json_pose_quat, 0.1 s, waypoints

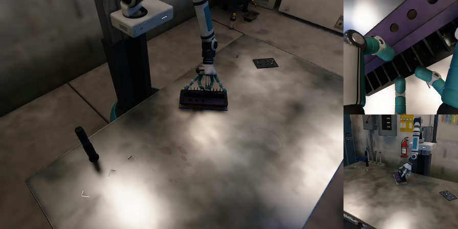R 595 37 64, 35 -42 -84, -53 64 -55, 43, tips 0 -27 133, 112 -37 130, 18 24 132, -19 24 132, -105 -34 136. Base. Camera 1129 -772 973, -46 46 -76, 71 70 -1
{"arm": {"position": [0.595, 0.037, 0.064], "rotation": [0.097, -0.325, 0.901, -0.269], "gripper": 0.043, "thumb": [0.000, -0.027, 0.133], "index": [0.112, -0.037, 0.130], "middle": [0.018, 0.024, 0.132], "ring": [-0.019, 0.024, 0.132], "little": [-0.105, -0.034, 0.136]}, "base": [0.000, 0.000, 0.000]}

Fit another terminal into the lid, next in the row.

{"arm": {"position": [0.595, 0.043, 0.075], "rotation": [0.094, -0.326, 0.903, -0.264], "gripper": 0.036, "thumb": [0.000, -0.024, 0.132], "index": [0.113, -0.037, 0.130], "middle": [0.015, 0.022, 0.133], "ring": [-0.015, 0.021, 0.133], "little": [-0.112, -0.037, 0.129]}}
